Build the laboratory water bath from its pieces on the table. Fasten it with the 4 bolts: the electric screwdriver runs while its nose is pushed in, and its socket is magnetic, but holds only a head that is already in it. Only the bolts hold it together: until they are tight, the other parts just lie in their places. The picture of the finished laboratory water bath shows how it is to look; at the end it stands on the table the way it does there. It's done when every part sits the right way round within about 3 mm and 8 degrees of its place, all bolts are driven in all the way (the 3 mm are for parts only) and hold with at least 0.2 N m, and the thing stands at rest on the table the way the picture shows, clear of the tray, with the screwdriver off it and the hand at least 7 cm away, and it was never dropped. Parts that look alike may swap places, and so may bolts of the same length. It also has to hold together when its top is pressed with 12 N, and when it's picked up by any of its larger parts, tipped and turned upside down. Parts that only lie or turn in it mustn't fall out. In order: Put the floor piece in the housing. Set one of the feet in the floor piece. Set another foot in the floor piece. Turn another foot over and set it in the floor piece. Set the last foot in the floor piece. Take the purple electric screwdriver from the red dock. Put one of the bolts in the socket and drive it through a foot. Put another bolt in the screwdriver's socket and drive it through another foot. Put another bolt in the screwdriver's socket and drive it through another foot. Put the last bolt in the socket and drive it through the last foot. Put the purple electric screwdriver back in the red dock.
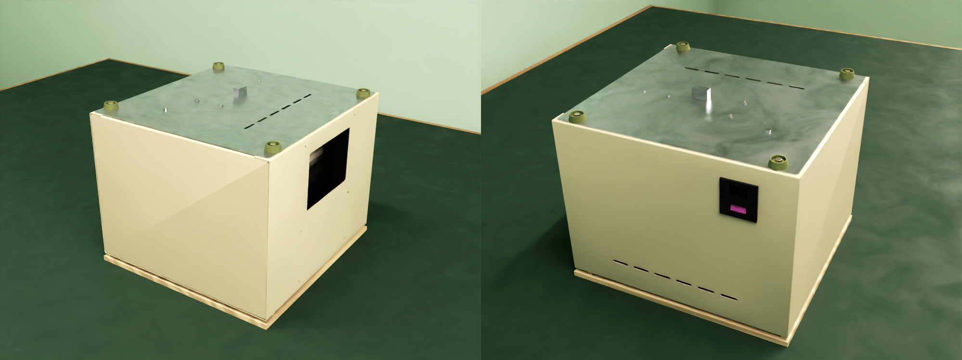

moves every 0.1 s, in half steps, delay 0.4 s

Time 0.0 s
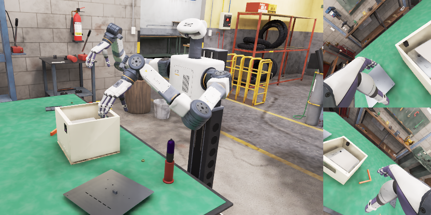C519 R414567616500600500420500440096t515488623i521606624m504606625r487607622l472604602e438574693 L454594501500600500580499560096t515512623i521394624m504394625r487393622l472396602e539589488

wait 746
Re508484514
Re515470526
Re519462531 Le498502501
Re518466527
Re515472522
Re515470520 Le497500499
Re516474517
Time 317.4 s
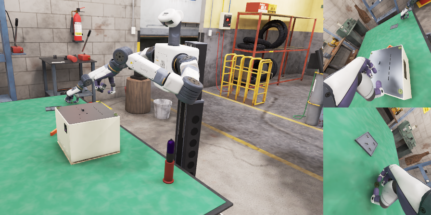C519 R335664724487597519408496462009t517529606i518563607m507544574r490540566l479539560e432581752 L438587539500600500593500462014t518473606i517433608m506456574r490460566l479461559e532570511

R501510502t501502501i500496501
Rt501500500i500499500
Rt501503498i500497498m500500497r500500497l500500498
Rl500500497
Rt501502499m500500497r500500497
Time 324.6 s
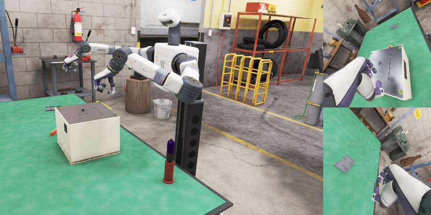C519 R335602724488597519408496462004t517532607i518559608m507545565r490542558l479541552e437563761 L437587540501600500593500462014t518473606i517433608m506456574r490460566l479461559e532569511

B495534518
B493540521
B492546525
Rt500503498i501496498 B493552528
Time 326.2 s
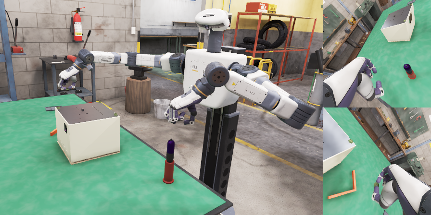C519 R374602591482597515424496435004t517533607i519559608m507545565r490542558l479541552e460563657 L529587447500600500600500493014t518473606i517433608m506456574r490460566l479461559e628569449

B512557530
B512552528
B512547526
B511541523
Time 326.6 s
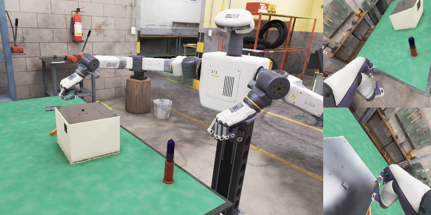C519 R392602546481597513431496428004t517533607i519559608m507545565r490542558l479541552e470563621 L561587418500600501600500503014t518473606i517433608m506456574r490460566l479461559e659569431

B510535519
B509528515
B507521512
B505514508
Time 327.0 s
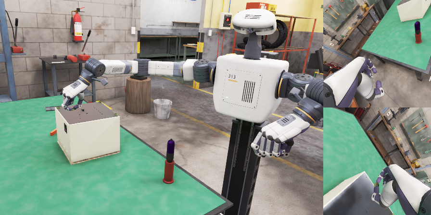C519 R405602516480597511436496423004t517533607i519559608m507545565r490542558l479541552e477563599 L582587401500600501599500510014t518473606i517433608m506456574r490460566l479461559e677569421

B502507504
hold
hold
hold
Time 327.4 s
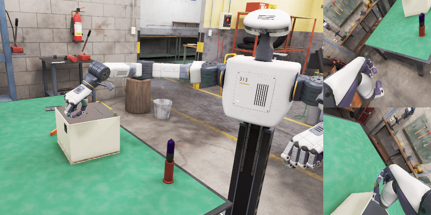C519 R414602496479597511440496420004t517533607i519559608m507545565r490542558l479541552e483563580 L596587389500600501599500515014t518473606i517433608m506456574r490460566l479461559e692569413

hold
hold
hold
hold
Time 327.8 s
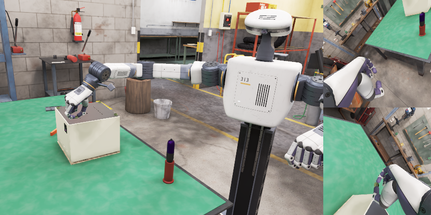C519 R414602497479597510440496420004t517533607i519559608m507545565r490542558l479541552e483563580 L596587390500600500599500515014t518473606i517433608m506456574r490460566l479461559e693569413

hold
Ri501496499
hold
Rt500503497
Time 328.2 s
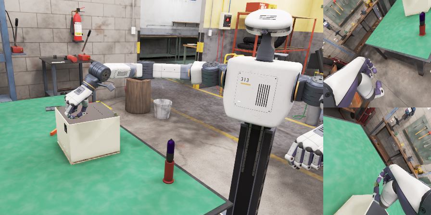C519 R414602496479597510440496420004t517533607i519559608m507545565r490542558l479541552e483563580 L597587389500600500599500515014t518473606i517433608m506456574r490460566l479461559e693569413

Ri500496498
hold
Rt500502498
hold
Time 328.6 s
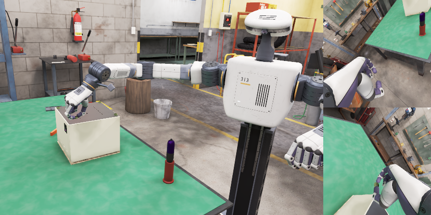C519 R414602496479597510440496420004t517533606i519559609m507545565r490542558l479541552e483563580 L597587389500600500599500515014t518473606i517433608m506456574r490460566l479461559e693569413

hold
hold
R497500503500506500500i501495497
R490502513500518500500
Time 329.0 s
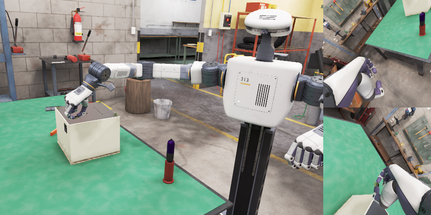C519 R414602496479597510440496420004t517533606i518560609m507545565r490542558l479541552e483563580 L597587389500600500599500515014t518473606i517433608m506456574r490460566l479461559e693569413

R482504520500532500500
R477506527500538500500
R475506530500542500500
R476506531500542500500
R477506529502542499500
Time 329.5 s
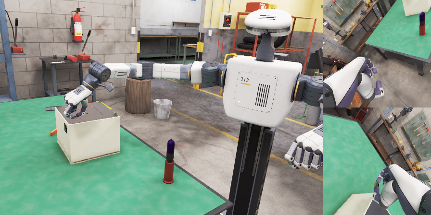C519 R413602498480597512434496425004t517533606i518560608m507545565r490542558l479541552e483563580 L597587389500600500599500515014t518473606i517433608m506456574r490460566l479461559e693569413

R477508527502540499500
R476508525501540502500t499501499
R477510527501540502500
R479514524500540500500
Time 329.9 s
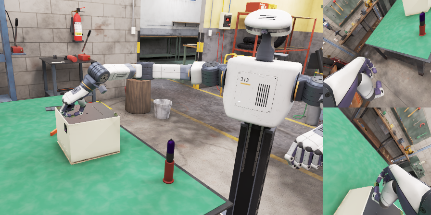C519 R408604505485597517414496450004t517533606i518560608m507545565r490542558l479541552e482564578 L597587389500600500599500515014t518473606i517433608m506456574r490460566l479461559e693569413

R486520519502536499500
R491522510502528499500
R497516503
R498506501500506500500
